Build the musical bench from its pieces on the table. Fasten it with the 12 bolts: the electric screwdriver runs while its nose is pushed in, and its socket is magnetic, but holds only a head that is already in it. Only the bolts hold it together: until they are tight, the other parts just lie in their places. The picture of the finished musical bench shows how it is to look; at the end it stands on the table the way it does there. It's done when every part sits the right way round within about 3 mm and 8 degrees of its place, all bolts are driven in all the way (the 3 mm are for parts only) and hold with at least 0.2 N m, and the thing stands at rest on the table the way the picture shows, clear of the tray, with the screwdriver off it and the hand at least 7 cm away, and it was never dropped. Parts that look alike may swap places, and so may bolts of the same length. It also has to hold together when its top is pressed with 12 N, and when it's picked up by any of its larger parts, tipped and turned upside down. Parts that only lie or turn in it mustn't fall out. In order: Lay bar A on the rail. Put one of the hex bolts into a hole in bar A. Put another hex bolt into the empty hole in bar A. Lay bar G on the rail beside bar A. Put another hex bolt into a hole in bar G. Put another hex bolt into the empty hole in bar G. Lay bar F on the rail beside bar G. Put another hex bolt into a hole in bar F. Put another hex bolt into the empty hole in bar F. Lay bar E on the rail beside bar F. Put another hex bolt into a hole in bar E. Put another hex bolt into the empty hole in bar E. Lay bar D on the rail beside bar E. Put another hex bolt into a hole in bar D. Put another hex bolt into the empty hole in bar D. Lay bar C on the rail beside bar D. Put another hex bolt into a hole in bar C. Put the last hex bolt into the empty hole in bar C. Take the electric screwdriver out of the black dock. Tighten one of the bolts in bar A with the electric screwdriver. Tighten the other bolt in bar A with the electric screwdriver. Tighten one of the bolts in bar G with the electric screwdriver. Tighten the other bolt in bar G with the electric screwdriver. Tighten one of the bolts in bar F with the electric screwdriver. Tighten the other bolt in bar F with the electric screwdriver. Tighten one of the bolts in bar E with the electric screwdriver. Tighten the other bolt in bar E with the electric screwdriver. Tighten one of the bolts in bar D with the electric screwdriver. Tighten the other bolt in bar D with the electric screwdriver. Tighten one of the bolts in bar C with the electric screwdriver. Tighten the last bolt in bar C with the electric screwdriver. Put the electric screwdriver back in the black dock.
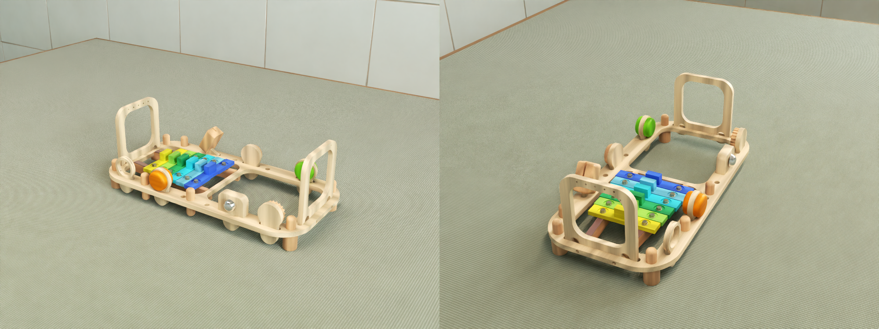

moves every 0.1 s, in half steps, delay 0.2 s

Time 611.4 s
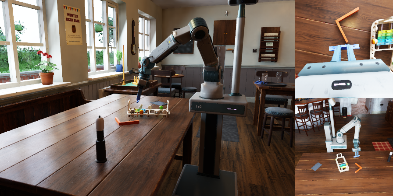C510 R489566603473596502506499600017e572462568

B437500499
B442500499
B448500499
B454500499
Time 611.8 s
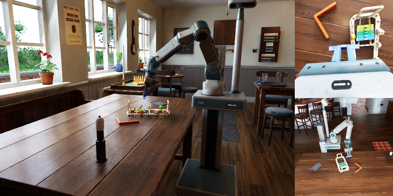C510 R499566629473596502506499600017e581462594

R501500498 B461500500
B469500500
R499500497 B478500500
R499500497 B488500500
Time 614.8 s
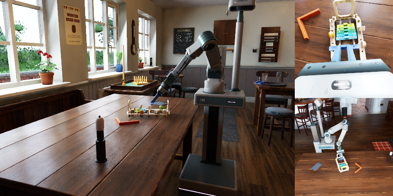C510 R509583648432573504505499600017e593486591

R499514502501500509500
R500506500
hold
hold
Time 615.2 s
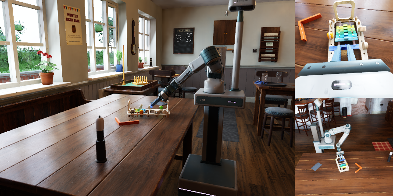C510 R509587648424565504505499600017e595498586

hold
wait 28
R497504503
R492510505
R481516510
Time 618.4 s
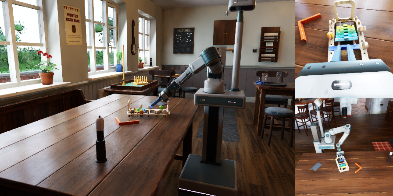C510 R509588648424565504505499600017e595498586

R473522513500502500500
R470524510
R474522507
R483516504
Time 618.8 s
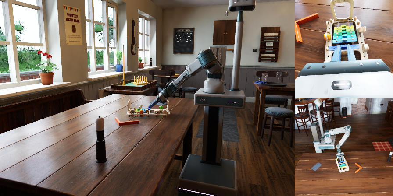C510 R504592651424565505506499600017e590502587

R490512503
R496510500
R496508500
R496506500
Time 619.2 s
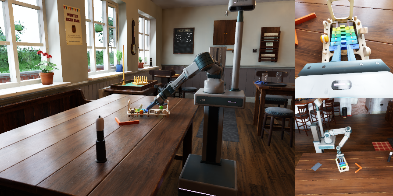C510 R501595651424565505506499600017e586506587

R496504500
R497504501
R499506502
R500504500
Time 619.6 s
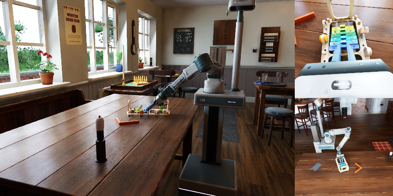C510 R500596652424565505506499600017e585507588

hold
hold
hold
hold
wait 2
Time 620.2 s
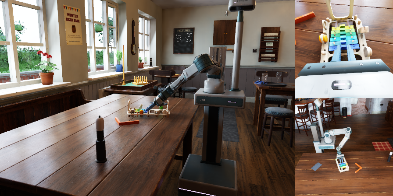C510 R500597652424565505506499600017e585508588

hold
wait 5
R500502500500500500514
R500502500500500500511
hold
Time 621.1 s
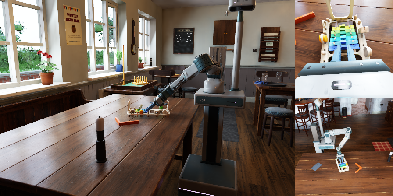C510 R500597652424565505506499600017e585508587

hold
R500494500
R500480500
R505464508498508499500
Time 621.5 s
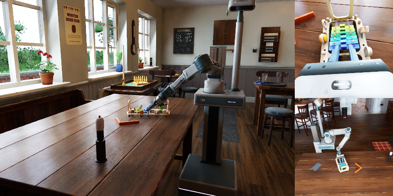C510 R500597651424565505506499600028e585508587

R519454533499530497500
R531454559499548491500
R531466570495558485500
R527480575493560480495
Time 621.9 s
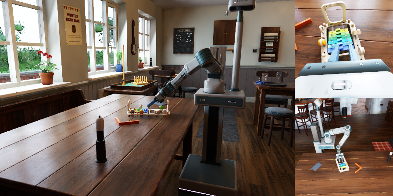C510 R503589656426566515520500598028e587500588

R526490572488560476500
R526494566484560475497
R524496561480558475500
R521496555475556475500
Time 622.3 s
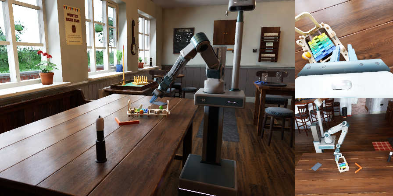C510 R510586673453579539563500577020e579470610

R518496552472554478500e450428680
R515498549469554480495
R516500547468554483500
R515498549466554487500
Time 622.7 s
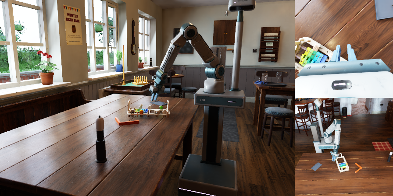C510 R515585684482592536589500546015e568455646

R517498550465556491500
R520498548468556494497
R519498550471558497507
R519498550476560501500
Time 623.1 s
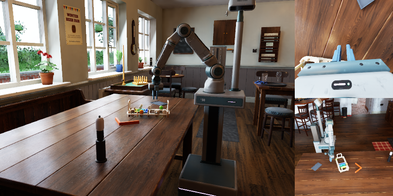C510 R518585694500599516600499506012e567452672

R520500555481562504500e508500552
R519500557488562504500
R519500557495564502500
R522500560498564499500
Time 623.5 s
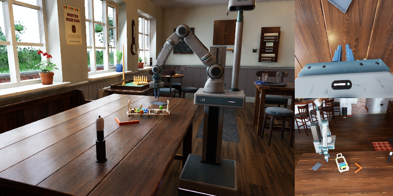C510 R522584703501600502595499467012e568452683

R524502561500564500500
R523502562500564500500
R524504561500564500500
R526506561500564500500
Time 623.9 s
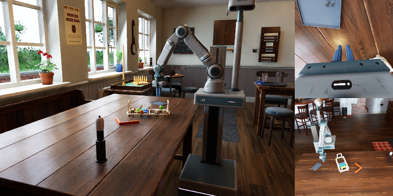C510 R526585716501600500569499427012e568453687

R526508566500564500500
R526508570500564500500
R525514574501562498500
R524522571501554498500
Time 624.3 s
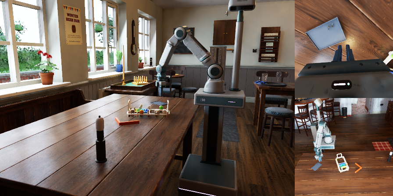C510 R532586732501600499522499402012e567455693

R519528563502544501500
R512530546502534501500
R508526524500520500500
R502518507500510500500
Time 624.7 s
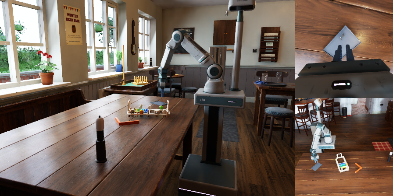C510 R536591744501600499490499400012e564460699

hold
R500502500
hold
hold
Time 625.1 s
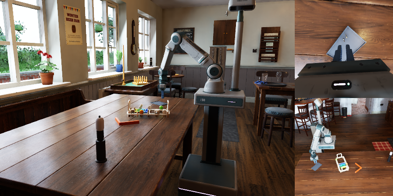C510 R536594746501600499483499401012e562463701

hold
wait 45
R500504500500502500500
R502514501
R504526501500502500500
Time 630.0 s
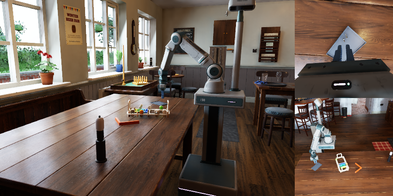C510 R536594746501600499483499401012e562463701

R504536500500504500500
R504538500500506500500
R503530499
R502516501
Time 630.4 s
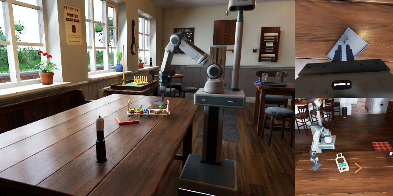C510 R537600746501600499480499402012e561466704

R500510500
R501508498
R501508498
R501506498
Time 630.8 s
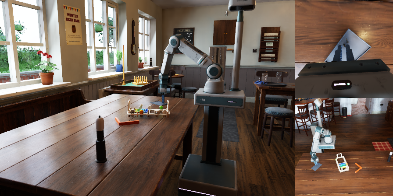C510 R537604746501600499479499402012e559469706

R500506500
R500504500
R500504500
R501504498
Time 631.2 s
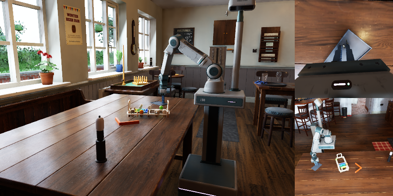C510 R537605746501600499479499402012e559470706

R500502500500500500497
R500500500500500500507
R500500500500500500497
hold
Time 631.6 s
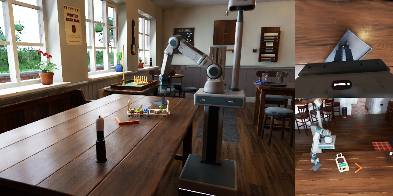C510 R537606746501600499479499402008e559470707

hold
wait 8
R500496500
R500490500
R496482500
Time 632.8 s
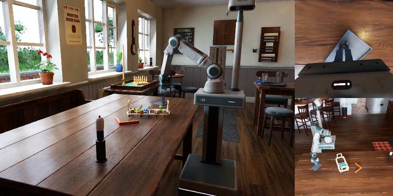C510 R537606746501600499479499402006e559470706

R484476502
R477482504
R477502504
R484514502
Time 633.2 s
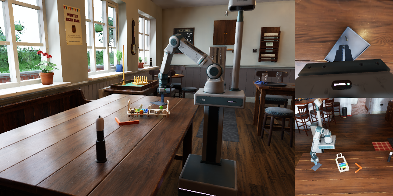C510 R535602746501600499479499402006e559468705

R491514501
R498510499
R500508500
R500506500
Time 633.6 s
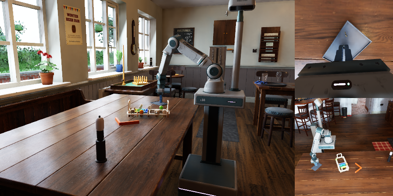C510 R532604747501600499479499402006e557471705

R500506500
hold
R500502500
hold
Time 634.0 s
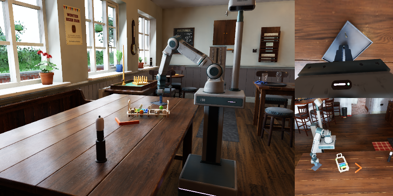C510 R532606747501600499479499402006e557472705

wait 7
R500500500500500500506
hold
hold
hold
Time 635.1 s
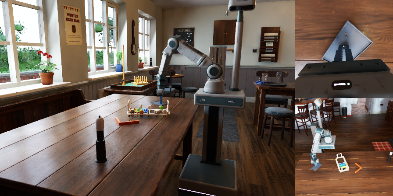C510 R532606747501600499479499402012e557472705

R500494500
R500482500
R500474500502494507505
R498474499503484520500
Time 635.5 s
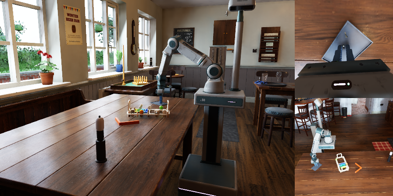C510 R532606747501600499479499402012e557472705

R498478499503478531497
R496482499502476533500
R493484497503478531500
R491486496501480526500
